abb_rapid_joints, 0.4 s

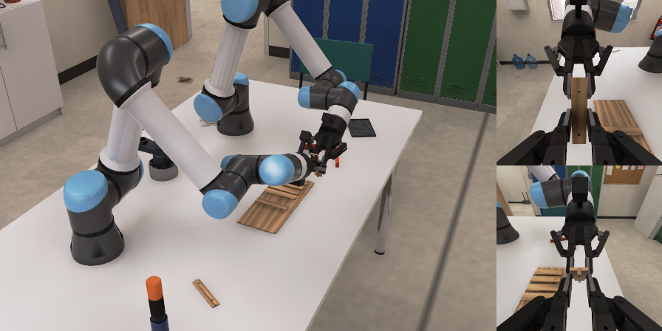R joints 5 20 117 148 25 -78, 554 -22 199, 0 91 -42, 100 0 1, 22. L joints 3 20 118 145 25 96, 555 37 179, -1 -90 -43, -100 1 -1, 22. Camera 1014 -1300 1013, -40 76 -52, 89 45 -2
T_ROB_R: MoveAbsJ [5.2,19.5,117.0,147.7,25.2,-77.8], vmax, fine, tool0;
T_ROB_R: g_MoveTo 21.6;
T_ROB_L: MoveAbsJ [3.5,20.0,118.3,144.8,25.3,96.3], vmax, fine, tool0;
T_ROB_L: g_MoveTo 21.6;

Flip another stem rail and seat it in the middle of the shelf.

T_ROB_R: g_MoveTo 32.2;
T_ROB_L: MoveAbsJ [3.5,20.0,118.3,145.0,25.3,96.5], vmax, fine, tool0;
T_ROB_L: g_MoveTo 16.9;
